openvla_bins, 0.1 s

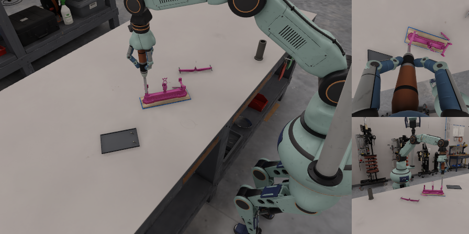R -121 -204 1033, 0 68 73, 100 -3 4, 22, tips 0 -25 145, 14 8 143, -14 8 143. Base. Camera 836, -1 -69 -73

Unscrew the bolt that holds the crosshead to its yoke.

128 128 128 128 128 128 13 128 128 128 129 128 129 128 128 128 128 128 128
